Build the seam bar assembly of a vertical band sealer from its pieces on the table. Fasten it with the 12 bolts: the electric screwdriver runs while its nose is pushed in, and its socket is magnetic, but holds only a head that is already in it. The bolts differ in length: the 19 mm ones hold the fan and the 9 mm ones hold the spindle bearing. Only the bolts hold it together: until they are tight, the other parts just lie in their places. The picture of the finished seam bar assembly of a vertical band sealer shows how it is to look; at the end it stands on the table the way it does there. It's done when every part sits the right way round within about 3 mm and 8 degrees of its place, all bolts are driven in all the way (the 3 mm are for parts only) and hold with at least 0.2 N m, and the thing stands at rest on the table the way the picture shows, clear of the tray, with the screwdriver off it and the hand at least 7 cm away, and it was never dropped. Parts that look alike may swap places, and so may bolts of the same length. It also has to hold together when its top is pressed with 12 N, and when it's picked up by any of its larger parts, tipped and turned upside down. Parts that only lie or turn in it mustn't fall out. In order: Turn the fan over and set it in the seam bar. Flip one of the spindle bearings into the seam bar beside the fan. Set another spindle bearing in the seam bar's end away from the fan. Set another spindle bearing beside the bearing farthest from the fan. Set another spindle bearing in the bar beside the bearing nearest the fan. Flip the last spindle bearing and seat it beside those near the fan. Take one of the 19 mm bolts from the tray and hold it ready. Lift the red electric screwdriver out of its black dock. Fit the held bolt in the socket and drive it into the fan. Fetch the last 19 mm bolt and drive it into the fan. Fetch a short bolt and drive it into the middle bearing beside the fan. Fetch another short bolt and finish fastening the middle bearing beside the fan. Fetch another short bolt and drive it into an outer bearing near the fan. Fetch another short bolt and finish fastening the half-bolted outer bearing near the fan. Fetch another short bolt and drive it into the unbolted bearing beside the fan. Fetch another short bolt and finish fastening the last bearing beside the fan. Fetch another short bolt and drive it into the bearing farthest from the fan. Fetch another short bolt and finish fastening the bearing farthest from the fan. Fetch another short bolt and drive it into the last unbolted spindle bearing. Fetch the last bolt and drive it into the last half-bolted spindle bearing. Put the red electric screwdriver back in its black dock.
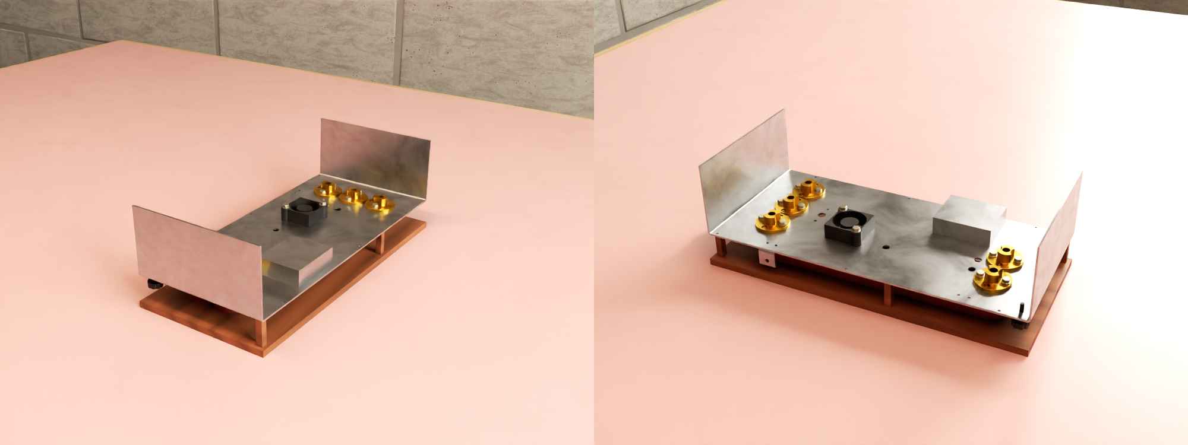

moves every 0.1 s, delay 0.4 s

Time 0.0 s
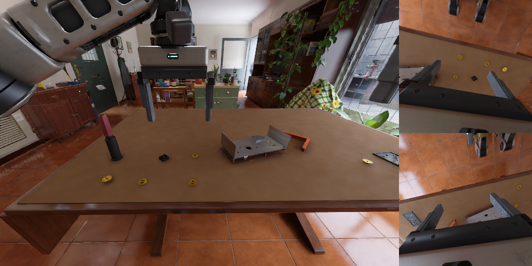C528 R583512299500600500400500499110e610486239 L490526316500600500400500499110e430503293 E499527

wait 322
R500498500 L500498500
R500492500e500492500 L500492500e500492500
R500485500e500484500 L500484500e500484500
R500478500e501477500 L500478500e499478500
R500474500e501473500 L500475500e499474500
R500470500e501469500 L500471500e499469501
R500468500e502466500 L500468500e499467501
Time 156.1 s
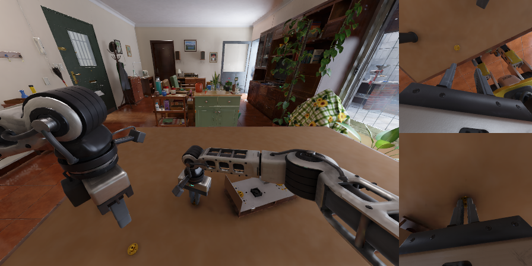C528 R496625339500600500408500539009e558557306 L459573295501600500576500435043e390537284 E499527

R514456501499513500500
R526461503499522500500
R536469505500529500500
R544479506500535500500
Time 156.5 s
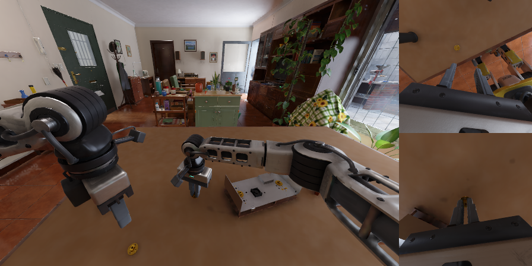C528 R497613339500600500409500540009e560551306 L459573295501600500576500435043e390537284 E499527

R548488506499539500500
R552495506499540500500
R554500506499541500500
R556502506500541500500
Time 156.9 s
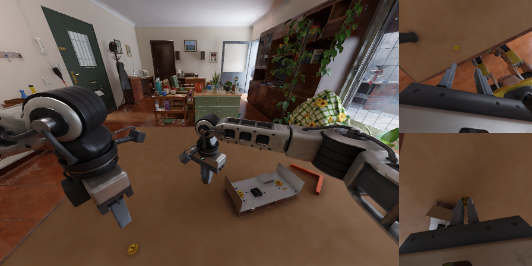C528 R507599340500600500424500565009e570543306 L459573295501600500576500435043e390537284 E499527

R556502505500541499500
R556503504499541499500
R556504503499540500500
R555503505500540500500
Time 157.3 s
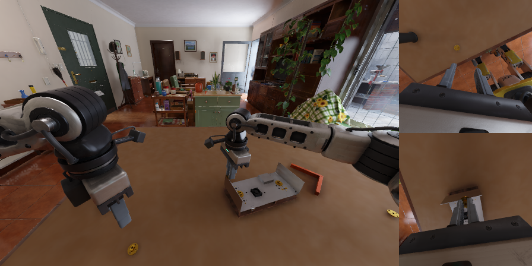C528 R532596343499600499482500598009e587542300 L459573295501600500576500435043e390537284 E499527

R553503508500540500500e521497482
R552505508500540500500
R552508507500540500500
R546517505500535500500
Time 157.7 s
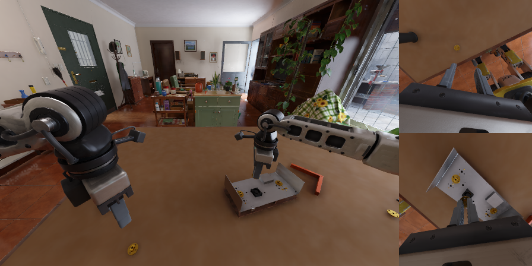C528 R556597344499600499542501591009e602543291 L459573295501600500576500435043e390537284 E499527

R538524505500528499500
R527530504499520499500
R518531504500512500500
R508526503500505500500
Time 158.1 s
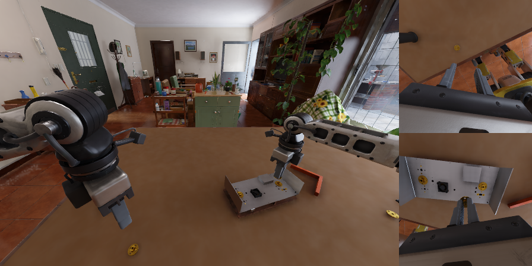C528 R578598344498600500585502552009e610540280 L458571290501600500577500436043e389535278 E499527

R502518501
R500509500
R500503500501500500500
hold
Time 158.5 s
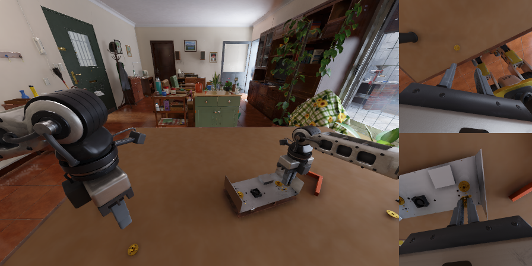C528 R588610345499600499596502529009e611545278 L458571290501600500577500436043e389535278 E499527

hold
hold
hold
hold
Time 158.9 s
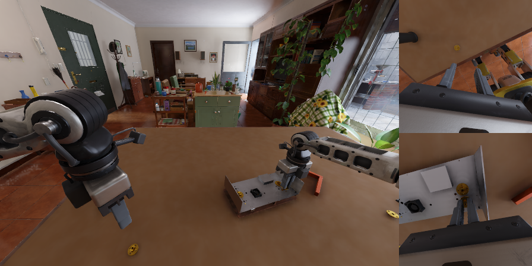C528 R588614346499600500596501528009e611547278 L458571290501600500577500436043e389535278 E499527

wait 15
R500501499
R500502498
R500504498
R500504499
R500504500
R500504500
R500503500
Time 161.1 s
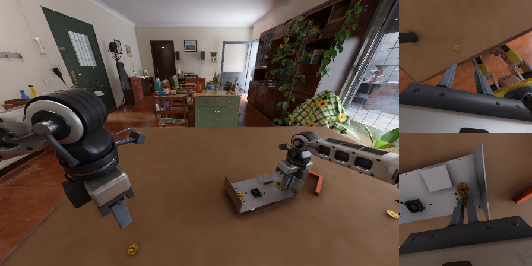C528 R588614345499600500596501528009e611547278 L458571290501600500577500436043e389535278 E499527

R500503500
R500502500
R500502500
hold
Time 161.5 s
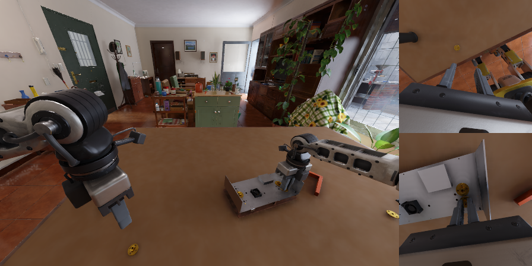C528 R588616345499600500596501528009e611548278 L458571290501600500577500436043e389535278 E499527

R500501500500500500514
R500501500500500500510
hold
hold
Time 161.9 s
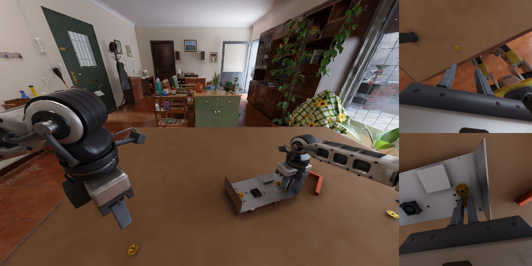C528 R588617345499600500596501528009e611548278 L458571290501600500577500436043e389535278 E499527

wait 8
Re500512498
hold
hold
hold
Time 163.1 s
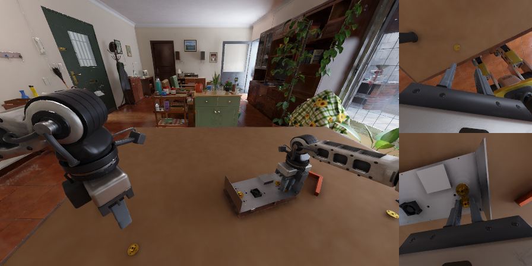C528 R588617345499600500596501528019e611548278 L458571290501600500577500436043e389535278 E499527

hold
hold
hold
hold
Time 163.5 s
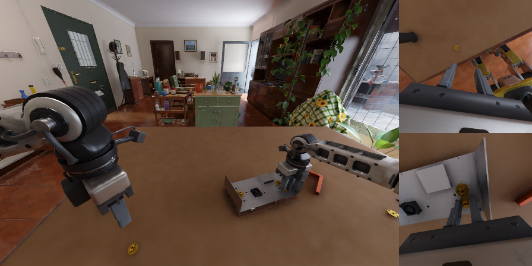C528 R589619348499600500596501527019e611553280 L459573295501600500576500435043e390537284 E499527

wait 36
R500500500
R500498500
R500492500
R500484500
R500477500
R500469500
R500466500
R500467500
R500474500
